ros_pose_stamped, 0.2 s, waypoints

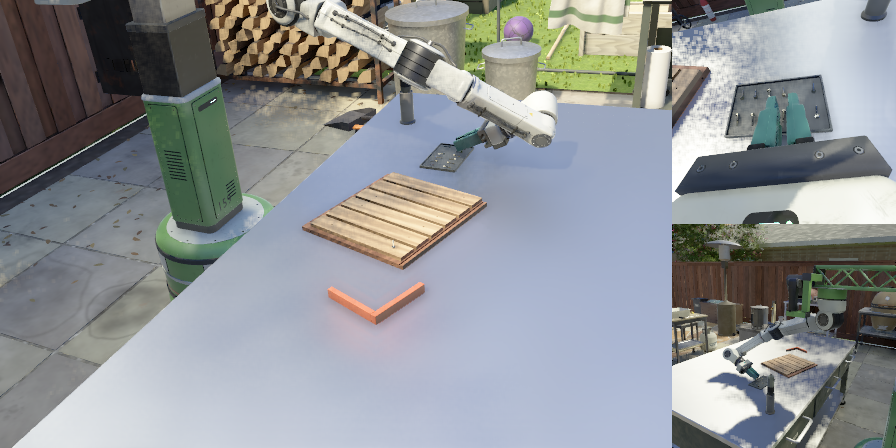R 715 96 800, -89 -3 -45, -4 100 0, 13. Base. Camera 1254 -1514 1559, -44 75 -50, 89 45 -10
pose: {position: {x: 0.7151, y: 0.0958, z: 0.7999}, orientation: {x: 0.019, y: -0.853, z: 0.009, w: 0.522}}
gripper: {position: 0.0130}
base: {forward: 0.0000, left: 0.0000, turn_left: 0.000}

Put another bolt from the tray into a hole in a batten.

pose: {position: {x: 0.7083, y: 0.0949, z: 0.7985}, orientation: {x: 0.023, y: -0.853, z: 0.011, w: 0.522}}
